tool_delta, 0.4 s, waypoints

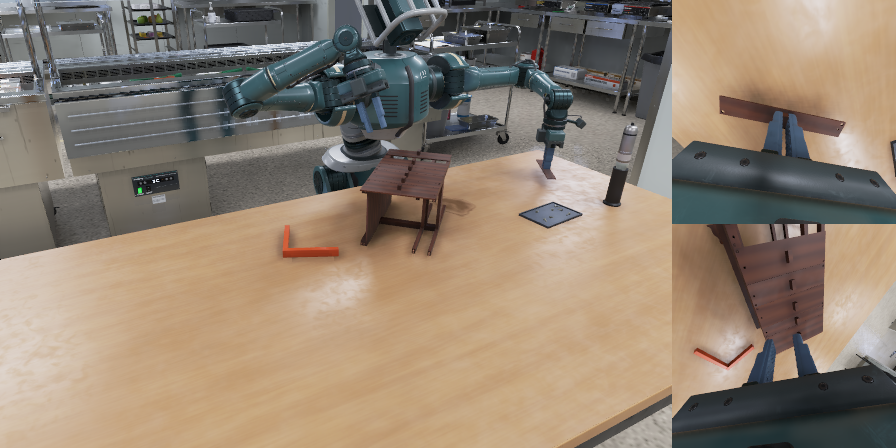R 95 348 1215, 32 89 -31, 88 -40 -24, 26. L 676 577 1566, 0 100 0, -14 0 -99, 7. Base. Camera 621, 0 45 89, 100 0 0

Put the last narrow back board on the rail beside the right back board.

R500500500 L393584425488498545493 B500500500
